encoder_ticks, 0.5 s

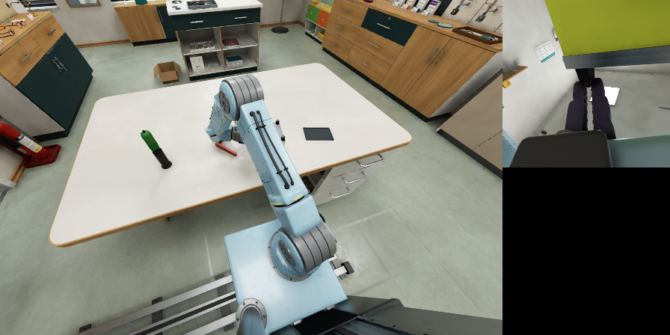R joints -11 53 6 96 -108 137 -75, 512 -37 882, -39 -92 -9, 92 -39 -2, 6. Torso joints 430. Base. Camera 9 163 1407, 55 -17 -81, -30 -95 0
1928,2651,2121,3144,815,3607,1196,6,430,0,0,2048

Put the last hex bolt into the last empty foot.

1928,2650,2122,3145,816,3606,1197,21,430,0,0,2048
